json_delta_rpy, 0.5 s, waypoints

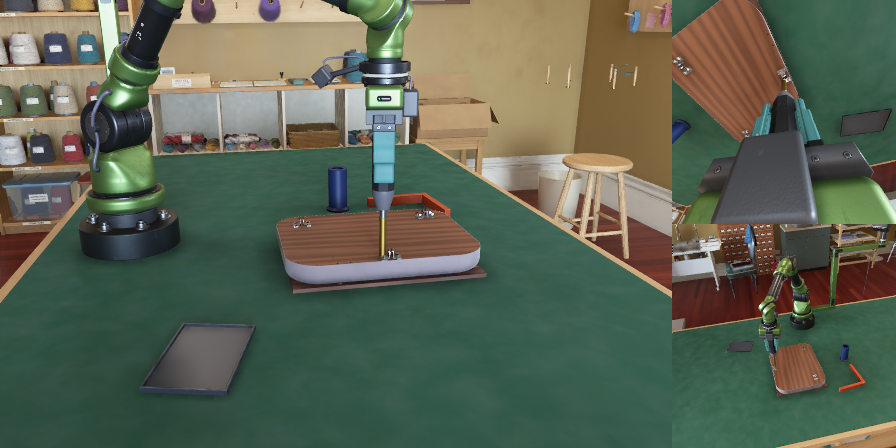R 403 -249 172, 0 0 -100, -25 -97 0, 32. Camera 200 -1078 375, 15 94 -32, 99 -16 -1

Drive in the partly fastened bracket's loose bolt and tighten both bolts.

{"arm": {"position": {"x": -0.7, "y": -1.2, "z": 7.4}, "rotation": {"roll": 0.0, "pitch": -0.1, "yaw": 0.0}, "grip": 0.01}}
